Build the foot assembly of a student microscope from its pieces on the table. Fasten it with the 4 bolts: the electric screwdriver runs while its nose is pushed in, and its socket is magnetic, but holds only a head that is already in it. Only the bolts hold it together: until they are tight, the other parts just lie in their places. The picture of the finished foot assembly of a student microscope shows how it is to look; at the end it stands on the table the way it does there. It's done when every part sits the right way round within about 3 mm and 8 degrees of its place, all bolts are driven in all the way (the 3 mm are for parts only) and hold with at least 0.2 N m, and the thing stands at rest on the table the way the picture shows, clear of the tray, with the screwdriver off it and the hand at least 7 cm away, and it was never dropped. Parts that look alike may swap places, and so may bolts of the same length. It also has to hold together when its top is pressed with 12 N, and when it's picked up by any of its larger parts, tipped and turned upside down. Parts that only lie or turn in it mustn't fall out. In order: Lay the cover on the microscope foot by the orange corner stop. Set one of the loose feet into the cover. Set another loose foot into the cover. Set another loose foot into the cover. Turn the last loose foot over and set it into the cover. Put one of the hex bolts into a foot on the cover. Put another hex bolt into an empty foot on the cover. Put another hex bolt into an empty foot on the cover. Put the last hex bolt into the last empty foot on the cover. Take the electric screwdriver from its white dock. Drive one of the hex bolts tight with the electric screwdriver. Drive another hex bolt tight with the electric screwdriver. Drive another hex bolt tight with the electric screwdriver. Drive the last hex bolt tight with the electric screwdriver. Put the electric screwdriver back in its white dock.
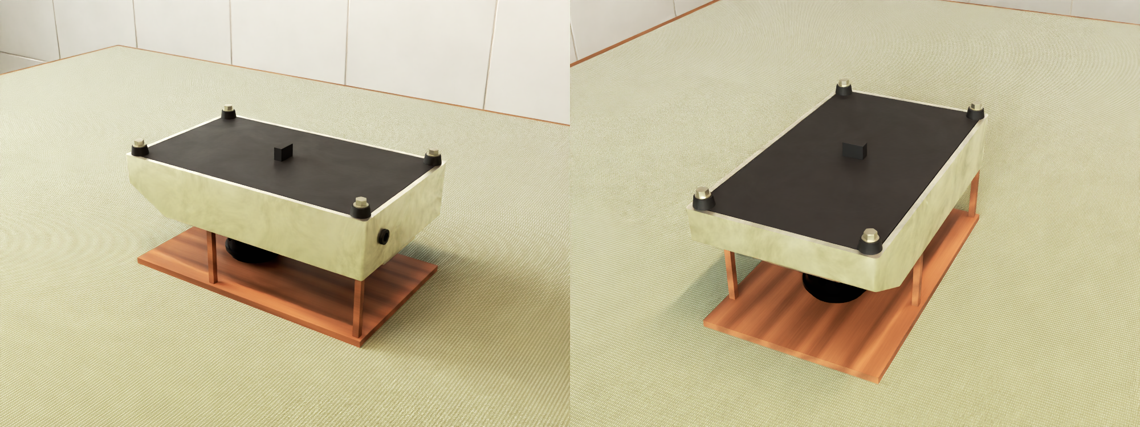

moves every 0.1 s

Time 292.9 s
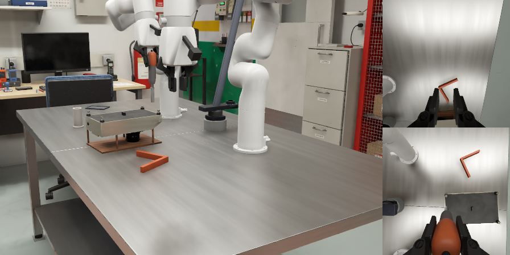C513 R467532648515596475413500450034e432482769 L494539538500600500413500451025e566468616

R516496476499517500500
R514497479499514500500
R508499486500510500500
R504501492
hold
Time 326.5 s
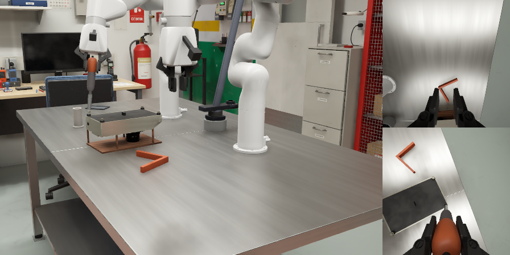C513 R411537637494594465402488485034e468469749 L494539538500600500413500451025e566468616

R501502501500500501500
R500501500
R500501500
R500501500
R500502500
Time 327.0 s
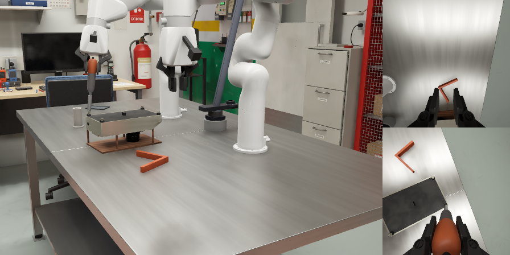C513 R411538637493594465402487485034e468469749 L494539538500600500413500451025e566468616

R500502500
R499502501
R499504501
R499506501
R499507501
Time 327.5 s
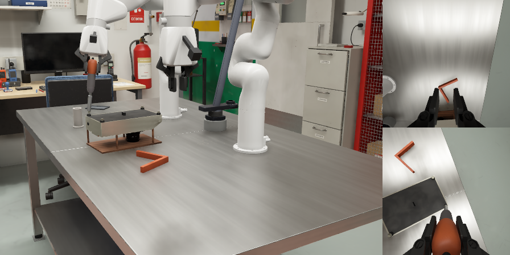C513 R411538637493593465402487485034e468469749 L494539538500600500413500451025e566468616

R499507501
hold
R499507502
hold
hold
hold
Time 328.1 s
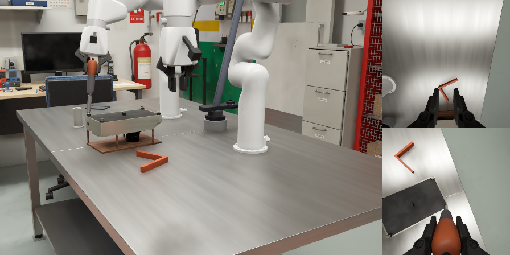C513 R410539637493593464402487485034e468469749 L494539538500600500413500451025e566468616

R498505501502501499500
R495503498504501496500
R491500494506500494500
R489501492507500492500
R490502492506500492500
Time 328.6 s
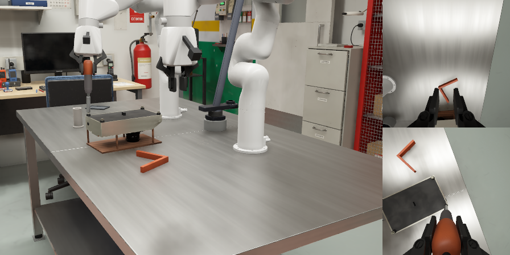C513 R407539634501596471401497484034e461471745 L494539538500600500413500451025e566468616

R493499496
R497499499
hold
hold
Re503500497
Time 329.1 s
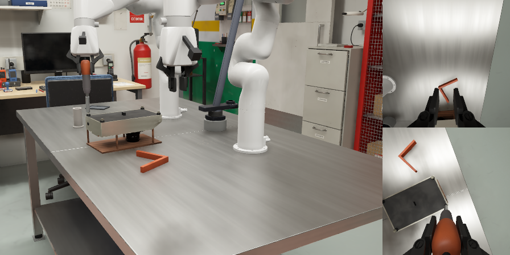C513 R406539634504596473401499484034e457472742 L494539538500600500413500451025e566468616

hold
R500499500
R500500500
R500502500
R500505500
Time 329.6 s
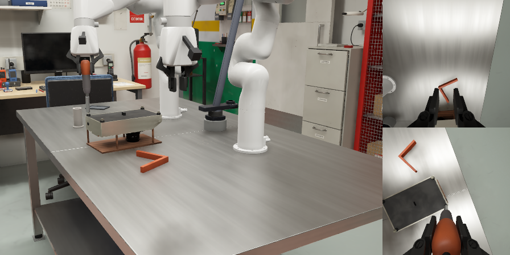C513 R406539634504596473401499484034e458472742 L494539538500600500413500451025e566468616

R500506501
R501507501
R501507502
R501507502
R501507502
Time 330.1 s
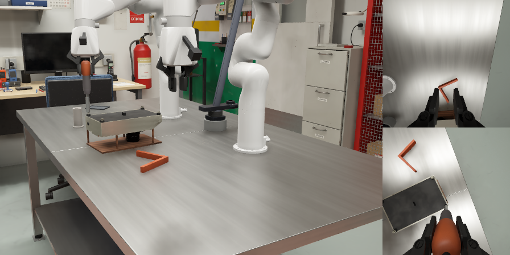C513 R406539634503596472401499484034e459472742 L494539538500600500413500451025e566468616

R501507502
R501507502
R501508502
hold
hold
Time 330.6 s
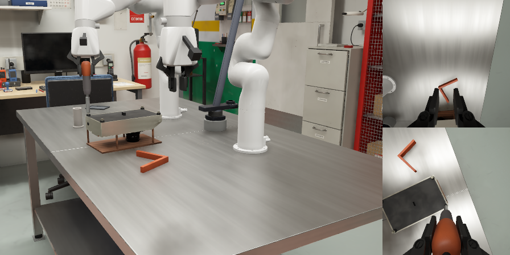C513 R406540634503596472401498484034e459472743 L494539538500600500413500451025e566468616

hold
R501508501
hold
R501508502
R501508502
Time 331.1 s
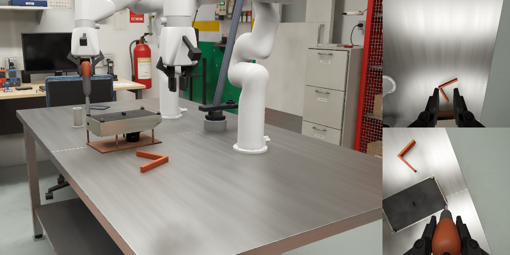C513 R406540634503596472401498484034e459472742 L494539538500600500413500451025e566468616

hold
hold
R501508501
R501509501
hold
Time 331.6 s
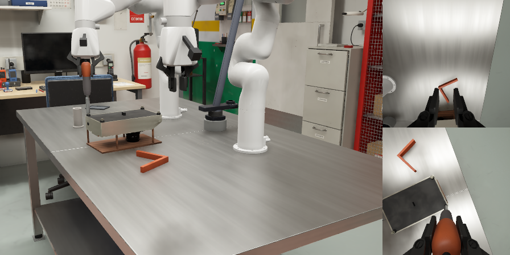C513 R406540634503596472401498484034e459472742 L494539538500600500413500451025e566468616

R501508502
hold
R501508502
hold
hold
